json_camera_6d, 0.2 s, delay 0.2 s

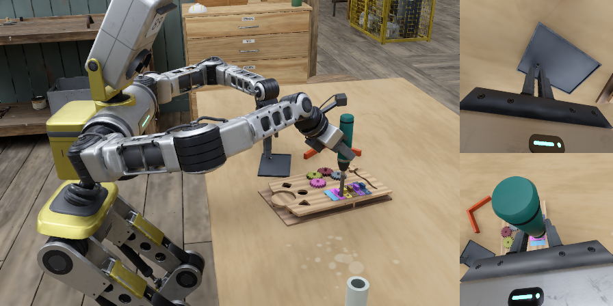R 287 -3 1192, 67 48 57, 43 38 -82, 33. L 119 -2 1517, 4 90 43, 12 42 -90, 8. Base. Camera 691, -4 -90 -43
{"right": {"position": [0.287, -0.003, 1.192], "rotation": [0.608, -0.792, -0.051, 0.425, 0.380, -0.822], "gripper": 0.033}, "left": {"position": [0.119, -0.002, 1.517], "rotation": [0.991, -0.091, 0.094, 0.124, 0.423, -0.897], "gripper": 0.008}, "base": [0.000, 0.000, 0.000]}

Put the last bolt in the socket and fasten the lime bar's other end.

{"right": {"position": [0.287, -0.002, 1.192], "rotation": [0.609, -0.791, -0.052, 0.426, 0.382, -0.820], "gripper": 0.001}, "left": {"position": [0.119, 0.006, 1.520], "rotation": [0.992, -0.087, 0.086, 0.115, 0.424, -0.898], "gripper": 0.009}, "base": [0.000, 0.000, 0.000]}
